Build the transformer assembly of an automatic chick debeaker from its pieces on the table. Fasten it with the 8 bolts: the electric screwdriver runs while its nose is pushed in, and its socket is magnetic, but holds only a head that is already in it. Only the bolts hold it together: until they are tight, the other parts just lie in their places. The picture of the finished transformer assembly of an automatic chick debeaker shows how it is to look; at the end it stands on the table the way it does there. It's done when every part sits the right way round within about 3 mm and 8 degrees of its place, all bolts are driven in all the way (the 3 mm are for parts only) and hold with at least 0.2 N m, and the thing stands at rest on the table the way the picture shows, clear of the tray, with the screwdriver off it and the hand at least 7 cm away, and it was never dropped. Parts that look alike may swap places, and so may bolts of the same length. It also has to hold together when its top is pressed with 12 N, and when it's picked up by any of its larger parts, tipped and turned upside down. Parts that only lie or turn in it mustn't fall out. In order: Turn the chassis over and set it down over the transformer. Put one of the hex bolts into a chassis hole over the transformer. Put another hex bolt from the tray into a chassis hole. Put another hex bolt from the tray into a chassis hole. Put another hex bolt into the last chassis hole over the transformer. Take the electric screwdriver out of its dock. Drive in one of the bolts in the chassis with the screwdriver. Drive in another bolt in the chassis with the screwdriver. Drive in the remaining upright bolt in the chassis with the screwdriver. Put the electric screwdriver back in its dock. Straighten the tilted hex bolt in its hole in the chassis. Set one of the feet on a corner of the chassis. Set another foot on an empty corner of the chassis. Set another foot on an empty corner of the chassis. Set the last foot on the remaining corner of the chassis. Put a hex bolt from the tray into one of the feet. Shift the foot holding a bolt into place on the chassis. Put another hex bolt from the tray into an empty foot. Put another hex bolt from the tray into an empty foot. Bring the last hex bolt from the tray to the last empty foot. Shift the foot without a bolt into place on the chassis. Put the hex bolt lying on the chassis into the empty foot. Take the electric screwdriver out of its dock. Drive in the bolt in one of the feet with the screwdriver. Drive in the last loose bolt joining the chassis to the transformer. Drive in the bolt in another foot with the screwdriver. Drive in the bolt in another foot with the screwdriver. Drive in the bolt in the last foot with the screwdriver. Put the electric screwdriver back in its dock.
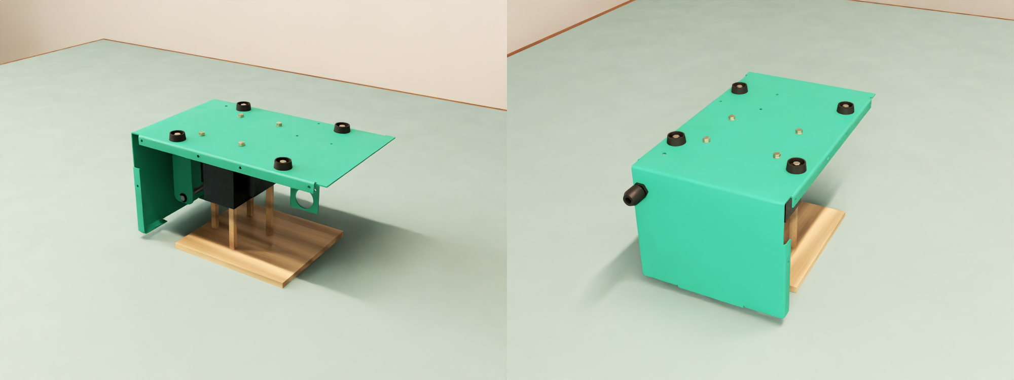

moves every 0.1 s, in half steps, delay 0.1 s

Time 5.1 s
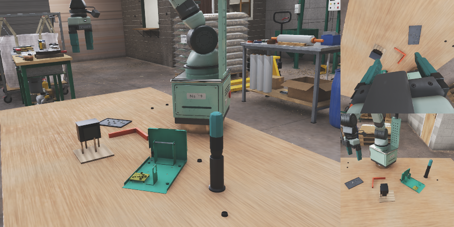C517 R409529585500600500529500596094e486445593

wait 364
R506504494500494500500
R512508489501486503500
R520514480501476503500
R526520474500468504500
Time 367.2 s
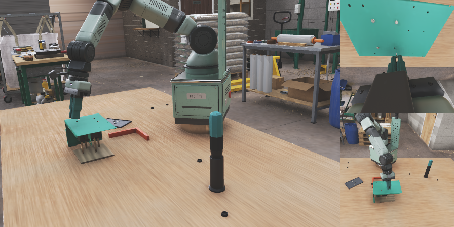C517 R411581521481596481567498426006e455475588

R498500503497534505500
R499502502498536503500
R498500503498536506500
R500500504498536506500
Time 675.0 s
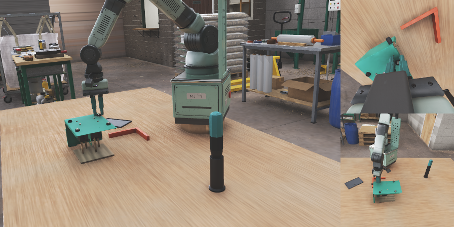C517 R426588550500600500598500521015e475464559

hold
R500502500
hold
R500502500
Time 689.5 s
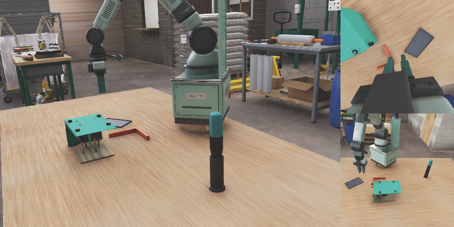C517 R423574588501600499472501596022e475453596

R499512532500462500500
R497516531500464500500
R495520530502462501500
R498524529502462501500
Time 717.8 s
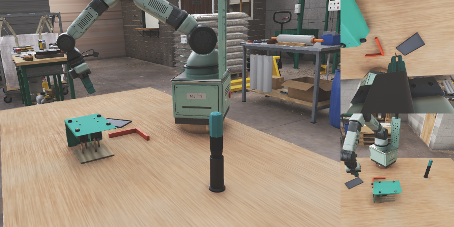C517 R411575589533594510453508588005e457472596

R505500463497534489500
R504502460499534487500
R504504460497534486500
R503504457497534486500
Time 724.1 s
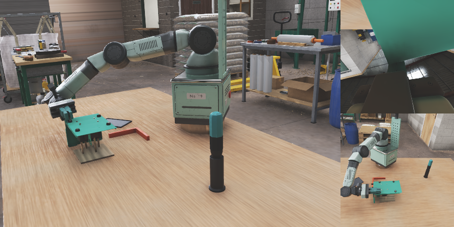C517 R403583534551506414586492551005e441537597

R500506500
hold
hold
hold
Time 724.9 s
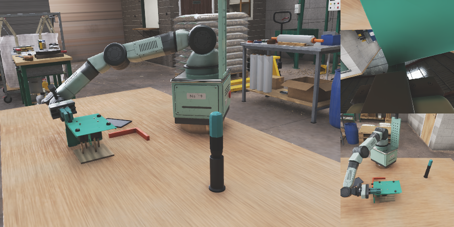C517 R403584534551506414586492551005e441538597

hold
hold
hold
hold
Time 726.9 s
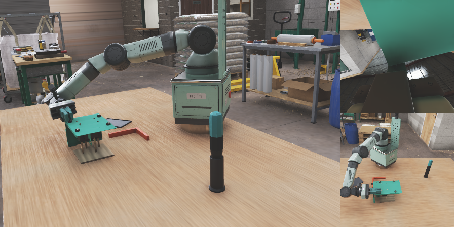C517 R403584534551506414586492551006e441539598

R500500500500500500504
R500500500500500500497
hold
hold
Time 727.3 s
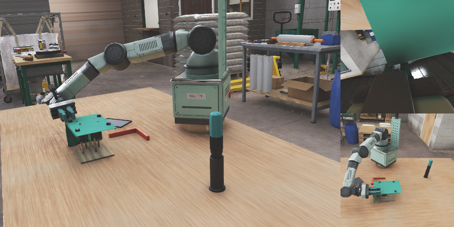C517 R403584534551506414586492551015e441539599

R500500500500500500497
hold
hold
R500500500500500500497
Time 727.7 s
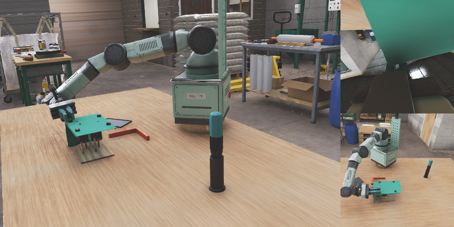C517 R403584534551506414586492551014e441539599

hold
R500500500500500500497
R500496500
R500492500500500500516
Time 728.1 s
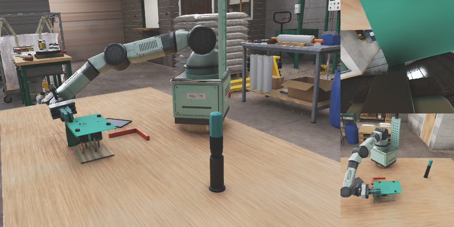C517 R403584534551506414586492551006e441539599

hold
hold
hold
hold
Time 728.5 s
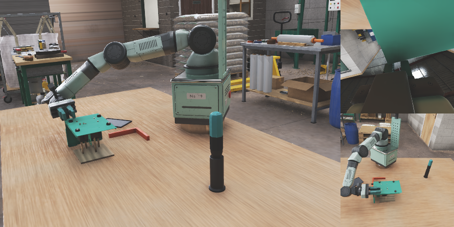C517 R403583534551506414586492551022e441538599

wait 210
R500496500
R500486500
R499472497502500501503
R499456494504498505500
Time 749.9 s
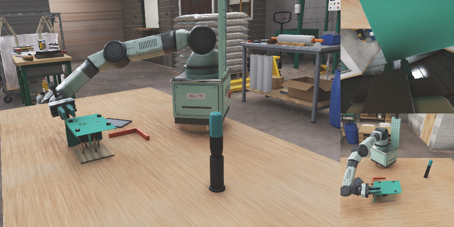C517 R403580534551506414586492550022e441534600

R498448492508496510500
R495450485515494517500
R495458478520492524500
R494468475522492528500
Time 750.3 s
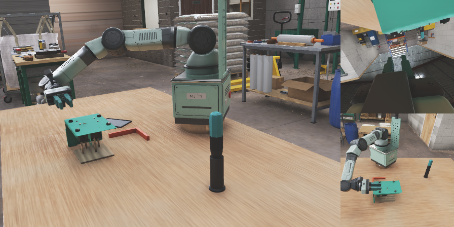C517 R402571531553518417585496553025e440523599

R495476478522492528500
R497482482523490527500
R499486483523490527500
R498490485522492528500
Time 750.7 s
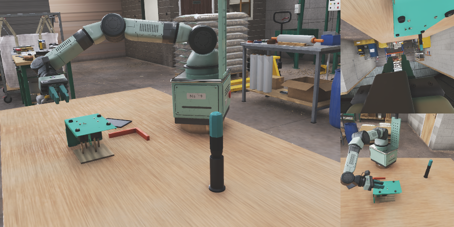C517 R401566526552543426581504559025e442509593

R499492487522492528500
R499494490522490528500
R499496494522490528500
R498498499522490528500
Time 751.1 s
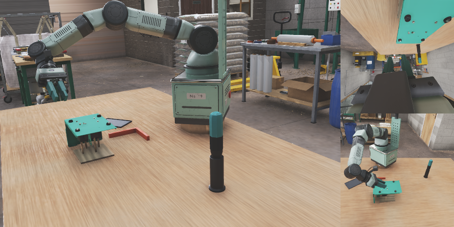C517 R401564524545565438575511565025e445497586

R498498499522488528500
R496500502521488527500
R497502505521488527500
R497504508522488528500
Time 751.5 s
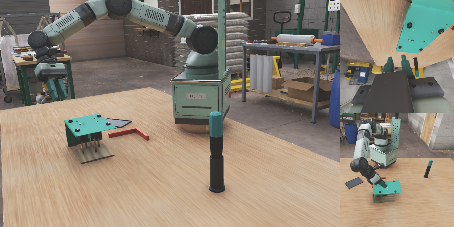C517 R400564524534582453566514573025e450487581

R498506511522486528500
R496508514521486527500
R497510517522484526500
R498514518521482523500
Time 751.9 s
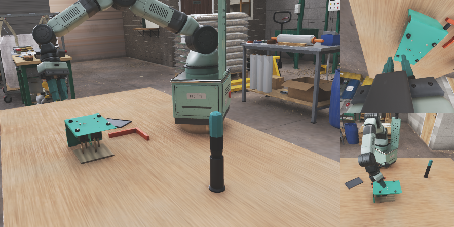C517 R400566527519594471555514582025e456478575

R498520518521482523500
R501526522522480521500
R506536525522478518500
R509552527521478516500
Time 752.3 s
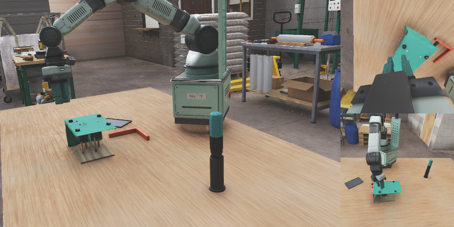C517 R400572532505599490538507592025e461474568

R509560523519482512500
R508556514513490506500
R503546507505496503500
R502534501
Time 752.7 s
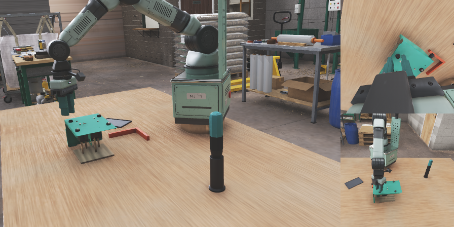C517 R402584535500600500529500596025e461477564

R500524500500500500500
hold
hold
hold
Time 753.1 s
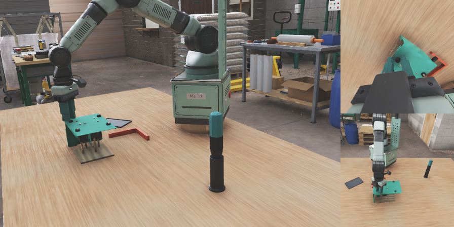C517 R401587535500600500529500596025e460479564

hold
Re496500507
hold
hold
hold
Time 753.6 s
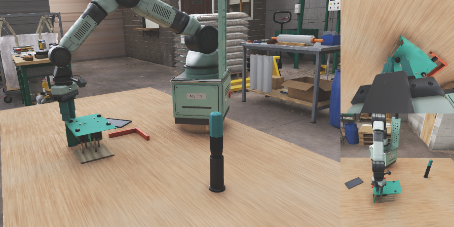C517 R401587535500600500529500596025e460479565

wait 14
R500502500
R500504500
R500506500
R500506500
R500506500
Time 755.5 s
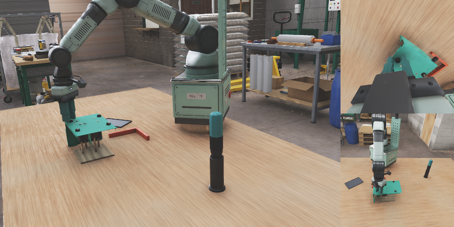C517 R402588535500600500529500596025e459479564

R500506500
R500504500500500500497
hold
hold
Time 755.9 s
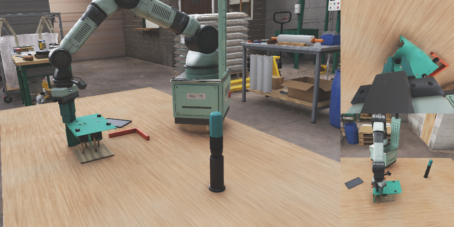C517 R402589535500600500529500596025e459480564

R500500500500500500497
hold
R500500500500500500497
hold
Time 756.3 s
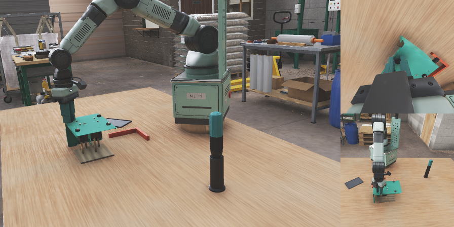C517 R401589535500600500529500596019e459480564

R500500500500500500497
hold
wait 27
R500498500
R500492500
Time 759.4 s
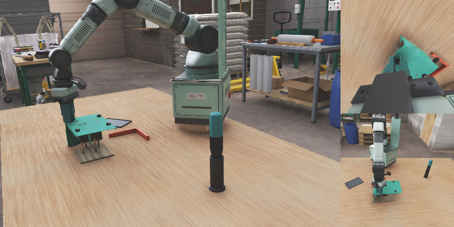C517 R401589535500600500529500596015e459480564

R500486500
R498480499500504500500
R498478499500506500500
R498492499500506500500
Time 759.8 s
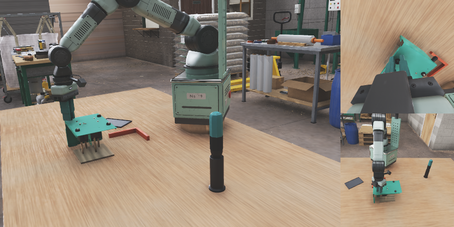C517 R401586535500600500530500595015e460478565

R498510499
R498518499
R498516499
R500510500
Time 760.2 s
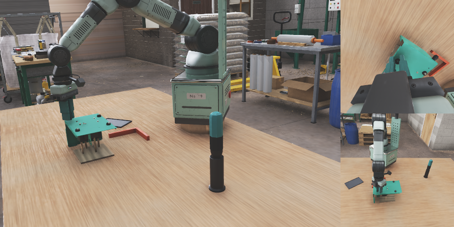C517 R401587535500600500533500595015e460479564

hold
hold
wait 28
R500504500
R500506500500498500500
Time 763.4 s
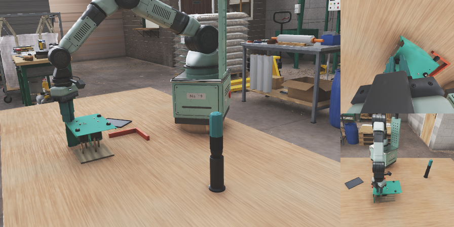C517 R401588535500600500533500595015e459480564

hold
R500502500
hold
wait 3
Re503500492
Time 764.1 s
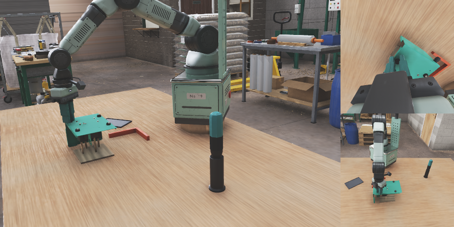C517 R401589535500600500532500595015e459480564

hold
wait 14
R500502500500500500509
hold
hold
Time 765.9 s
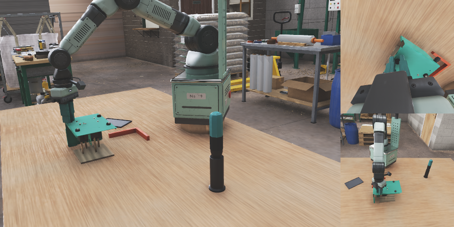C517 R401589535500600500532500595015e459480563

hold
hold
hold
hold
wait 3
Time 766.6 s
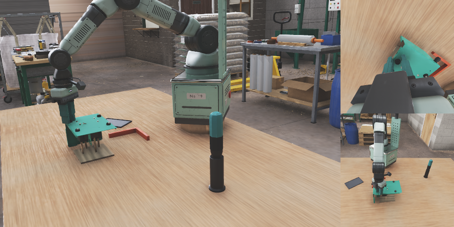C517 R401589535500600500532500595024e459480563

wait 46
R500496500
R500486500
R501472498500498500503
R506458499500496500500
R516460493500490500497
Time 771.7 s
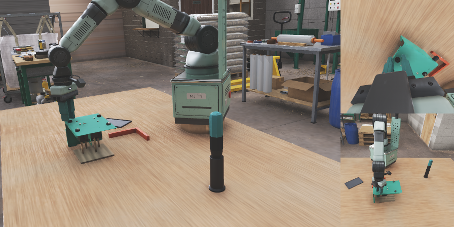C517 R401586535500600500531500595027e460478563

R533486485500478500500
R547504478500468500500
R553504476501466498507
R551492475501466498500
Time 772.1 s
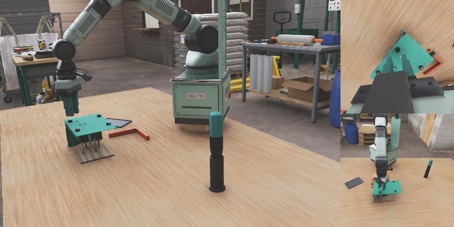C517 R408582532500600500516500599027e464473563

R550484477500466500500
R543490480500470500500
R526518488500482500500
R510538495500494500500
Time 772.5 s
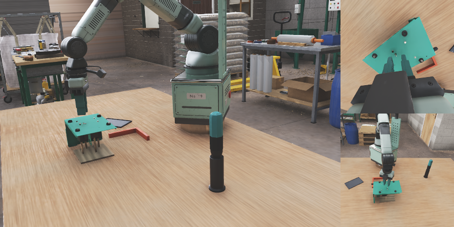C517 R418580527500600500491500600024e469468563

R504536500501498498503
R500522500
R500510500500500500497
R500502500
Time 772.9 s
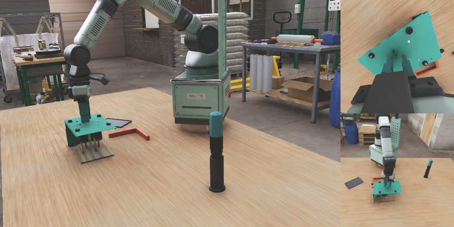C517 R420587527501600500488500599027e467471561

hold
hold
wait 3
R500500500500500500503
hold
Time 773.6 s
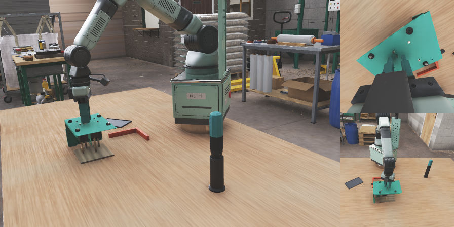C517 R420587527500600500488500599024e467471561

hold
R500500500500500500497
hold
hold
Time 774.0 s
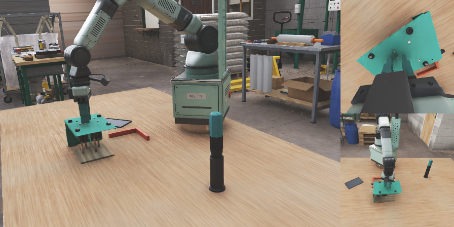C517 R420587527500600500488500599024e467471561

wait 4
R500500500500500500503
hold
hold
R500500500500500500497
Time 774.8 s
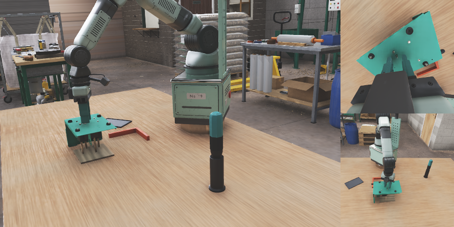C517 R420587527500600500488500599027e467471561

hold
hold
hold
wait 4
R500500500500500500497
